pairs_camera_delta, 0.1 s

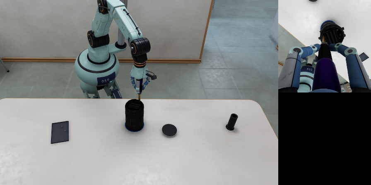R 0 -21 1302, -2 77 64, -93 21 -29, 21, tips 0 -19 145, 16 11 146, -14 9 145. Base. Camera 1109, 1 -75 -66

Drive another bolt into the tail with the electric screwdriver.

position x=+0 y=+11 z=+10 rotation rx=+0.6 ry=-0.3 rz=+0.4 grip=+4 thumb thumb_x=+0 thumb_y=+31 thumb_z=-20 index index_x=-38 index_y=-24 index_z=-33 middle middle_x=+35 middle_y=-21 middle_z=-32 | base forward=+0 left=+0 turn_left=+0.0
